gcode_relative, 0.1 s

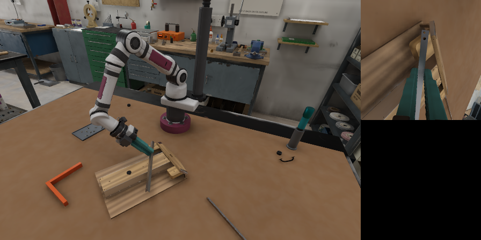R 303 15 60, -31 62 -72, -32 65 69, 10. Camera 785 337 599, -78 -30 -55, -39 92 4

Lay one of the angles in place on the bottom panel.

G91 G1 X0.0 Y0.0 Z4.0 A0.0 B0.0 C0.0 S7.0
